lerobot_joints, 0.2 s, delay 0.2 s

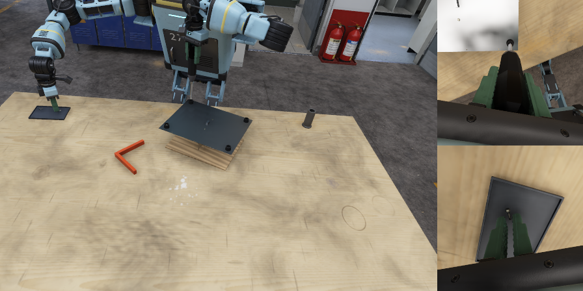R joints 98 67 -99 81 -92 65 -122, 481 -506 25, 0 0 -100, 69 73 0, 9. L joints 125 29 -78 126 108 -98 76, 331 83 318, 0 0 -100, -40 -92 0, 33. Torso joints 435. Base. Camera 1400 411 837, -75 -13 -65, -25 96 10
{"right_j1.pos": 97.6, "right_j2.pos": 67.3, "right_j3.pos": -99.3, "right_j4.pos": 80.9, "right_j5.pos": -92.4, "right_j6.pos": 65.4, "right_j7.pos": -122.1, "right_grip.pos": 8, "left_j1.pos": 124.9, "left_j2.pos": 28.6, "left_j3.pos": -78.3, "left_j4.pos": 126.0, "left_j5.pos": 108.4, "left_j6.pos": -97.8, "left_j7.pos": 75.8, "left_grip.pos": 30, "t1.pos": 435.0, "forward.pos": 0.0, "left.pos": 0.0, "turn_left.pos": 0.0}

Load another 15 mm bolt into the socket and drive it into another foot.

{"right_j1.pos": 96.6, "right_j2.pos": 66.9, "right_j3.pos": -99.5, "right_j4.pos": 80.3, "right_j5.pos": -92.5, "right_j6.pos": 64.4, "right_j7.pos": -122.2, "right_grip.pos": 9, "left_j1.pos": 124.3, "left_j2.pos": 28.7, "left_j3.pos": -78.7, "left_j4.pos": 126.7, "left_j5.pos": 107.6, "left_j6.pos": -97.4, "left_j7.pos": 76.2, "left_grip.pos": 0, "t1.pos": 435.0, "forward.pos": 0.0, "left.pos": 0.0, "turn_left.pos": 0.0}
